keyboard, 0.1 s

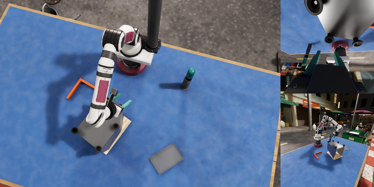R -84 1070 311, 34 79 51, -84 1 55, 46. Camera 1307, -1 95 30, 100 1 0

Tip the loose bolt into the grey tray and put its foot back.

> a7 r1 w1 i1 e4 l1
